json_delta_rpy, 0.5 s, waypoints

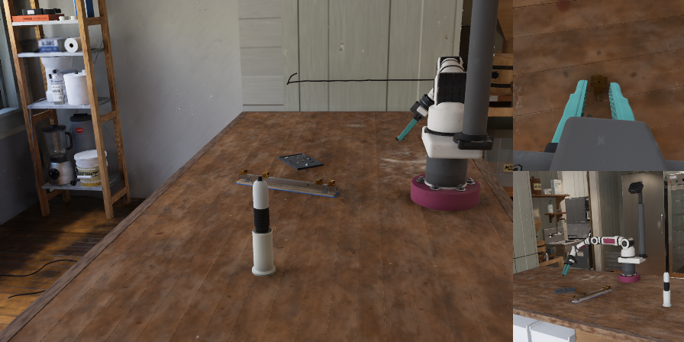R 73 -600 16, 56 -14 -82, -25 -97 -1, 27. Camera 206 1356 516, 20 -93 -31, -98 -20 -4

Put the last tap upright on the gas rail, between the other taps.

{"arm": {"position": {"x": -0.1, "y": 0.0, "z": 0.0}, "grip": 0.23}}
